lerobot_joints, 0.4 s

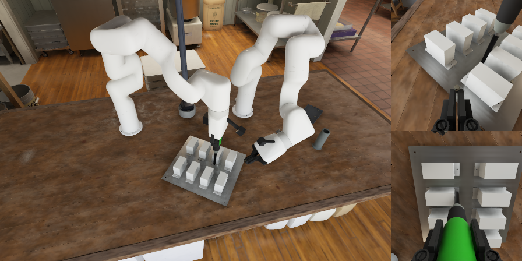R joints 32 10 16 113 -2 56 -3, 409 52 950, 2 4 -100, 79 -61 -1, 34. L joints -26 17 21 136 67 59 -140, 471 192 850, 4 -85 -53, -99 -9 8, 2. Camera 989 -172 1624, -68 16 -71, 22 98 0
{"right_j1.pos": 32.5, "right_j2.pos": 9.6, "right_j3.pos": 15.6, "right_j4.pos": 112.6, "right_j5.pos": -2.3, "right_j6.pos": 55.6, "right_j7.pos": -3.3, "right_grip.pos": 38, "left_j1.pos": -25.8, "left_j2.pos": 16.7, "left_j3.pos": 20.9, "left_j4.pos": 135.6, "left_j5.pos": 66.9, "left_j6.pos": 59.0, "left_j7.pos": -139.8, "left_grip.pos": 2}

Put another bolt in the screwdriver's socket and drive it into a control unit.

{"right_j1.pos": 32.5, "right_j2.pos": 9.8, "right_j3.pos": 15.6, "right_j4.pos": 113.6, "right_j5.pos": -2.5, "right_j6.pos": 54.4, "right_j7.pos": -3.2, "right_grip.pos": 0, "left_j1.pos": -26.1, "left_j2.pos": 20.4, "left_j3.pos": 22.8, "left_j4.pos": 132.3, "left_j5.pos": 65.7, "left_j6.pos": 59.7, "left_j7.pos": -145.2, "left_grip.pos": 0}
